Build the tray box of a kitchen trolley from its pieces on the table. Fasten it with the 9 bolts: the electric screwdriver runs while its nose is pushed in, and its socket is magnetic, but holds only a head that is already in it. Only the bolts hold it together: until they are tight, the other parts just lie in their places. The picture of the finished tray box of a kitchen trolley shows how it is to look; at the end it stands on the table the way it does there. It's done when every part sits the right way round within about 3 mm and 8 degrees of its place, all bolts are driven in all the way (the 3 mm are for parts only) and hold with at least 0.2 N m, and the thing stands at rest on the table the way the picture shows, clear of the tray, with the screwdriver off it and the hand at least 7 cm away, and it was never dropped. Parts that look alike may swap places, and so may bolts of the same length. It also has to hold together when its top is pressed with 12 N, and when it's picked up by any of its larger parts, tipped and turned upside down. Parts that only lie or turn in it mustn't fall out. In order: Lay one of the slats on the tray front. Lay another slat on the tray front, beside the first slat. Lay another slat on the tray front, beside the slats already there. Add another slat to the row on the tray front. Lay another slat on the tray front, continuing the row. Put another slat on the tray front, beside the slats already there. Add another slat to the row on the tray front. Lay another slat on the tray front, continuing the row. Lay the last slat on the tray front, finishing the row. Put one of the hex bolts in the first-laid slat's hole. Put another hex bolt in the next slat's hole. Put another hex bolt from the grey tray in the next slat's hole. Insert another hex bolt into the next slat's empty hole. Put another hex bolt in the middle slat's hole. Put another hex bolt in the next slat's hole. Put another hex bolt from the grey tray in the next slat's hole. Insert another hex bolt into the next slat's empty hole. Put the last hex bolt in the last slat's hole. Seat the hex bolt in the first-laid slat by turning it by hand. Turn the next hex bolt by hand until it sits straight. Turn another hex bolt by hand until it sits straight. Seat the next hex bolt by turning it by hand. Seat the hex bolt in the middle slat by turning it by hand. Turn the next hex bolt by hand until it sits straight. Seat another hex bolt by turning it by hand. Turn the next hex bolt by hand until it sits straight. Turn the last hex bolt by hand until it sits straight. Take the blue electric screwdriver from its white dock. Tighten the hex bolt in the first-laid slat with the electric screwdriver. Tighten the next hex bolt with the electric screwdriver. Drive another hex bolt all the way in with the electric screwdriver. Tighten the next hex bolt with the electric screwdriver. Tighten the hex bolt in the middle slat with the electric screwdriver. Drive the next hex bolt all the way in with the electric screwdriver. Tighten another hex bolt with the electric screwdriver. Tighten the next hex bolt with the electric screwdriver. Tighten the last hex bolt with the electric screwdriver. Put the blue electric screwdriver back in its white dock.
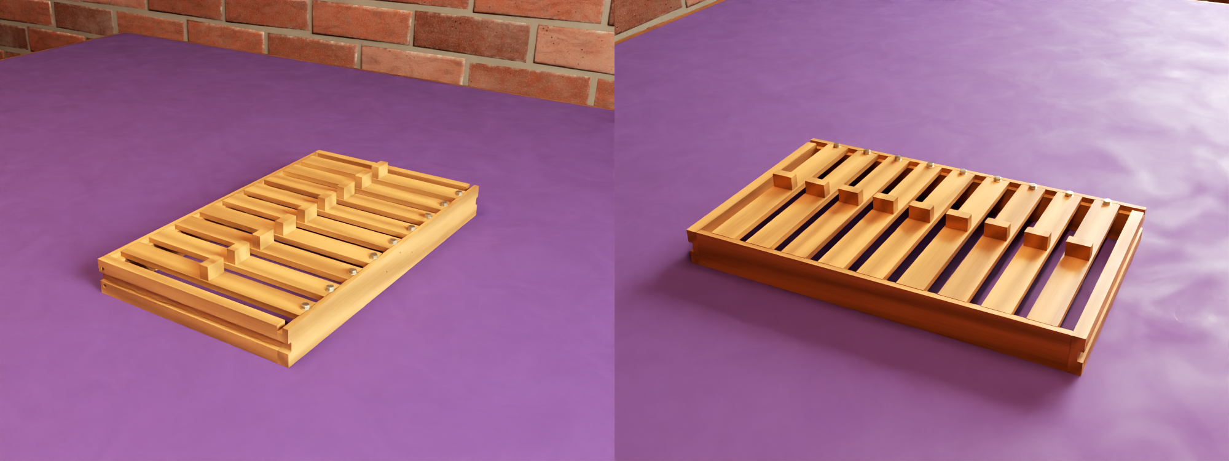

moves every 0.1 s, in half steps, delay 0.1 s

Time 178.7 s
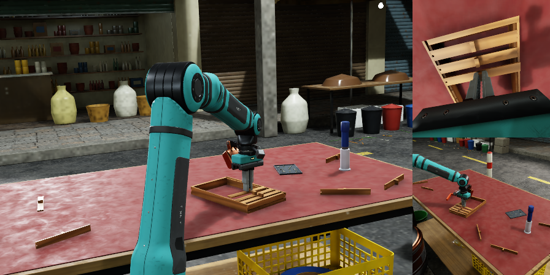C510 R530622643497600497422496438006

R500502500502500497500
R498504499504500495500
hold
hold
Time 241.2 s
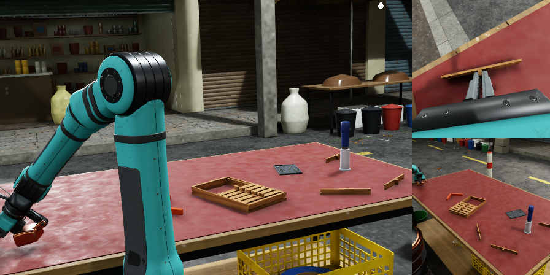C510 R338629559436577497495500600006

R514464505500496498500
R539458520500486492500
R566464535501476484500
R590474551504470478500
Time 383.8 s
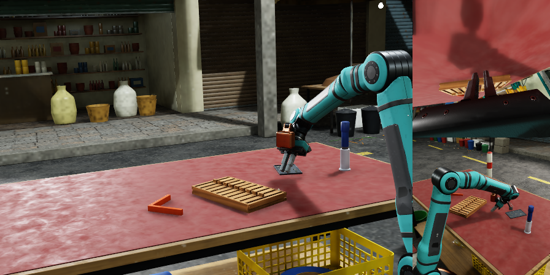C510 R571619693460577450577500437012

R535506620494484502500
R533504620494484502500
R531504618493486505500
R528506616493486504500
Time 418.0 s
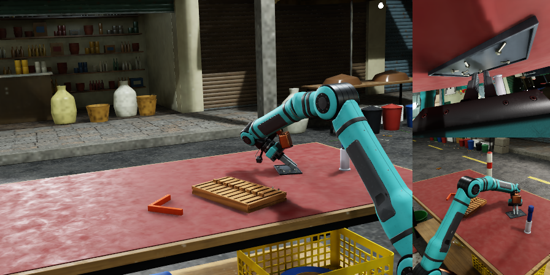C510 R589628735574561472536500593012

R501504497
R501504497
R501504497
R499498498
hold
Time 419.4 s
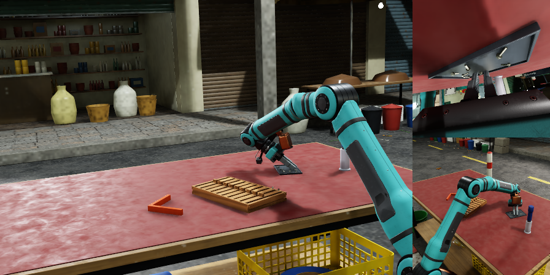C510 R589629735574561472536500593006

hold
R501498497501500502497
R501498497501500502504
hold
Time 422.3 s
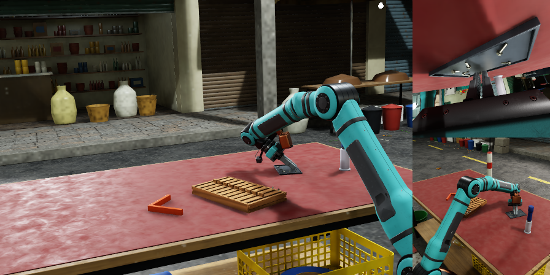C510 R589627735573562472536500593006

R460470419512470538500
R450476398512464551500
R443484389509458558500
R442486385506456560500
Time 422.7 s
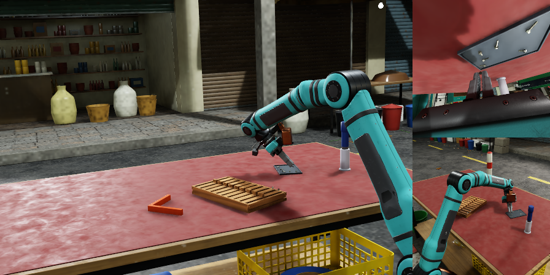C510 R583622723563576487520500598006

R439488383503456562500
R438488382498456562500
R438486382494456562500
R436486381490456561500
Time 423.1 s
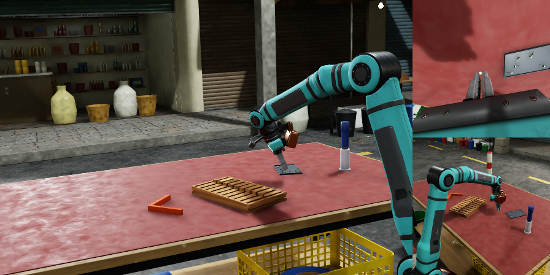C510 R572620702533595502493500600006

R438484382485456561500
R440484381479456559500
R442484382475456557500
R442486383472458554500
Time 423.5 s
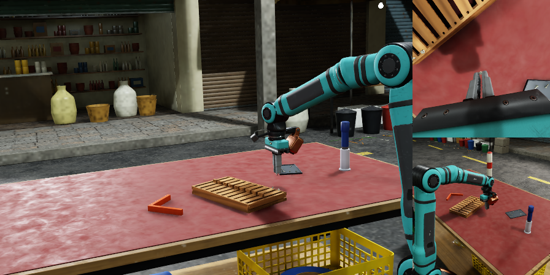C510 R561618681496600499466500594006

R446492395472462549500
R453498410474466541500
R467510438481476528500
R481520463489486517500
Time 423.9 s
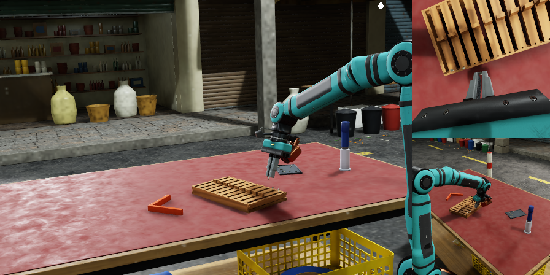C510 R552616663472594482446500584006

R493522485494494508500
hold
hold
hold
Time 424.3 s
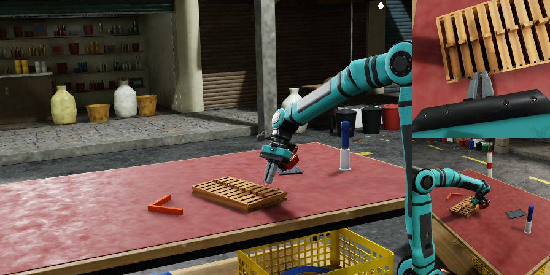C510 R549620657464589472439500579006

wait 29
R501502498
R500506500
R500506500
R502506501
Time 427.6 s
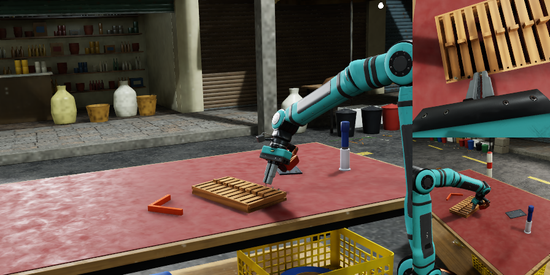C510 R549621657464589472439500579006

R503504500
R501504498
R501504498
R501504498
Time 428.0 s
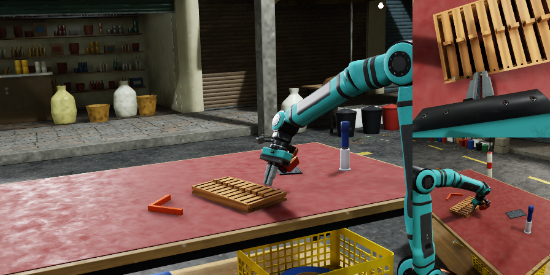C510 R549622657464589472439500579006

hold
R501500498
hold
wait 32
R501498498500500500515
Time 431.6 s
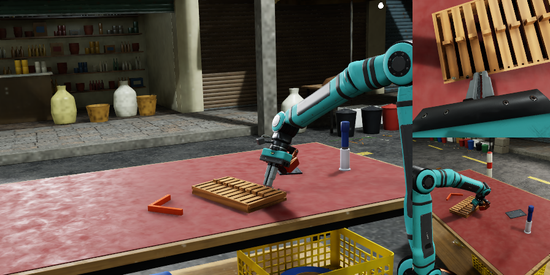C510 R549623657464589472439500579006

R501498498500500500506
hold
R502486501
R502472504501502498500
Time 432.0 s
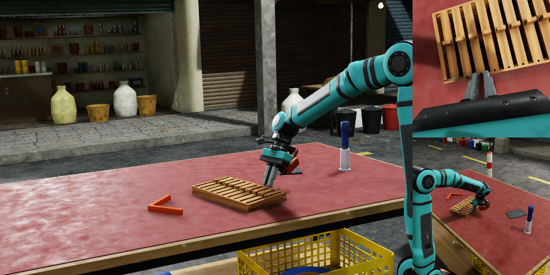C510 R549623657464589472439500579012

R510462520507506491500
R518462542515512481500
R527468570522520467500
R535478592528526458500
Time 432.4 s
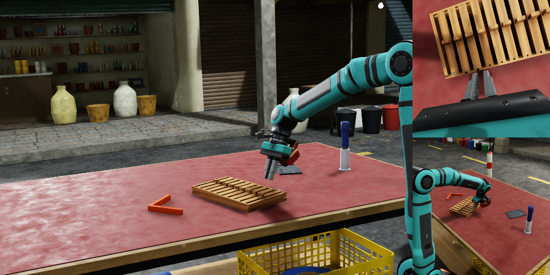C510 R551617662470593478443500582012

R539488606531530451500
R543496611531530446500
R544500611527530442500
R544502611525532441500
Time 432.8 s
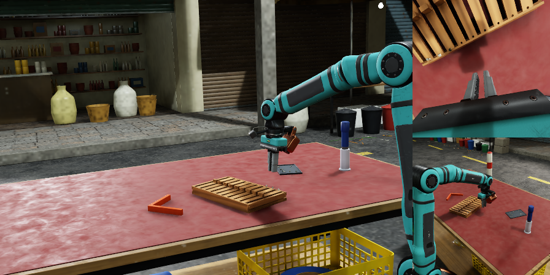C510 R558615681497600498458501591012

R545504613522532440500
R546506616521532439500
R545510615517530438500
R545512613514530438500
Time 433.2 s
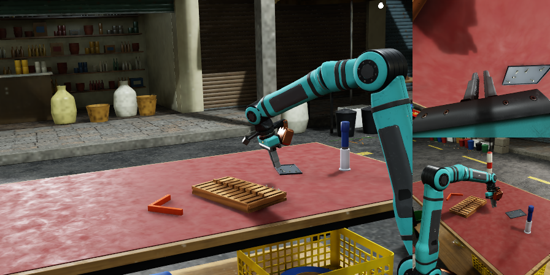C510 R566616701534594507477501597012

R544514610511530437500
R541518606508530438500
R538524593504528446500
R531530576501522456500
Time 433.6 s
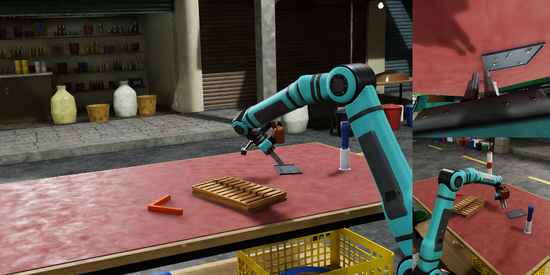C510 R573619721567575503496500600012

R521532548501514470500
R512532524500508482500
R506522508
hold
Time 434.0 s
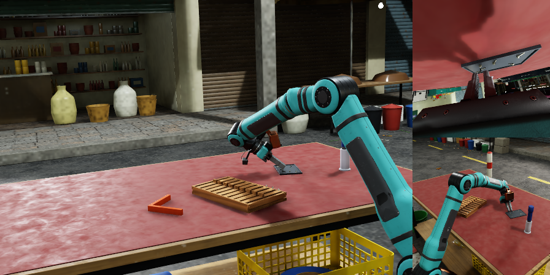C510 R576625729578562496505500600012

hold
hold
R500498498
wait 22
R500502500
R500504500
R500508500
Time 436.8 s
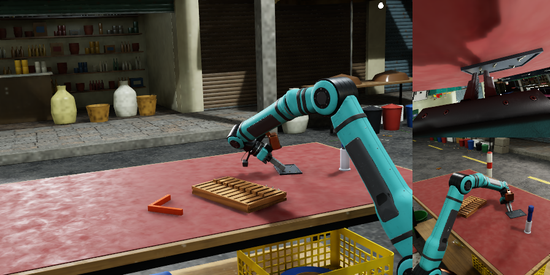C510 R576626729579561496505500600012

R500506500
R500506500
R500506500
hold
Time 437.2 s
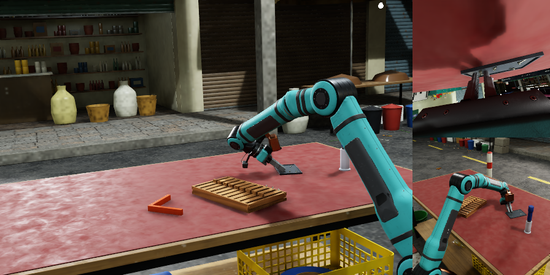C510 R576628730579561496505500600012

R502504498
R502498498
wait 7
R500498498500500500494
hold
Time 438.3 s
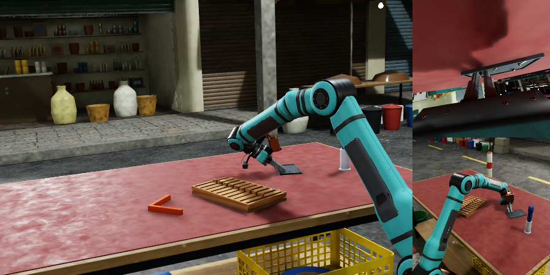C510 R576629730579561496505500600012

hold
R502498500
hold
R502498500500500500497
hold
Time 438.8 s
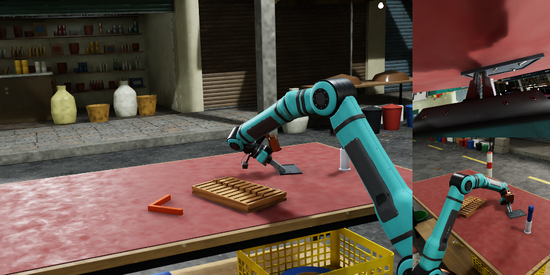C510 R576629730579561496505500600006

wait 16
R502496498
R500486496500498502500
R498472492500498504500
R489462472501492516500
